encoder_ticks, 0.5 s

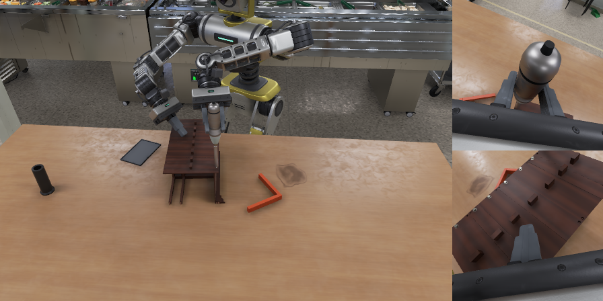R joints 66 11 -60 73 89 -65 -41, 514 103 171, 2 75 -66, 100 -2 1, 0. L joints 124 36 -125 96 61 -83 -77, 588 307 308, 59 57 -57, 69 -72 0, 34. Torso joints 365. Base. Camera 1260 844 888, -64 -47 -61, -59 81 -1
2795,2175,1363,2878,3063,1305,1584,0,3460,2457,625,3136,2737,1101,1171,34,365,0,0,2048

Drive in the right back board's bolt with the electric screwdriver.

2795,2171,1359,2869,3060,1302,1583,0,3440,2464,638,3133,2725,1098,1169,24,364,0,0,2048
